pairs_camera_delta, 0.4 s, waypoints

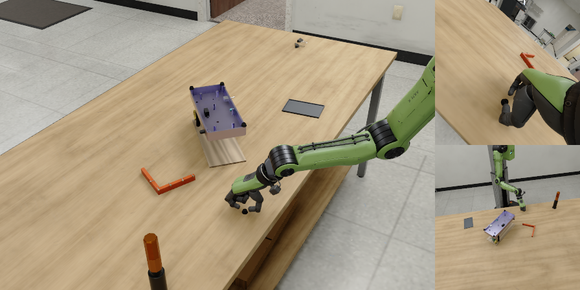R 80 191 1331, 4 81 58, -94 -16 29, 13, tips 18 28 107, 18 67 108, 6 44 74, -10 41 66. Base. Camera 937, -4 -81 -58

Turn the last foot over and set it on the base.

position x=+0 y=+10 z=+7 rotation rx=-0.2 ry=-0.9 rz=-0.5 grip=+1 thumb thumb_x=+0 thumb_y=+0 thumb_z=+0 index index_x=-1 index_y=+0 index_z=+0 middle middle_x=+0 middle_y=+0 middle_z=+0 ring ring_x=+0 ring_y=+0 ring_z=+0 | base forward=+0 left=+0 turn_left=+0.0
